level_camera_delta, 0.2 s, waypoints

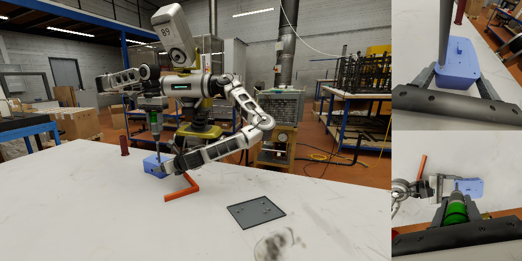R -167 183 696, 0 100 -1, -91 0 41, 35. L -152 364 722, -64 42 65, 71 0 70, 81. Base. Camera 406, -1 28 96, 100 5 0

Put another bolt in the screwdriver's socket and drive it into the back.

R501481499500500500490 L501502500500500500490 B499500500
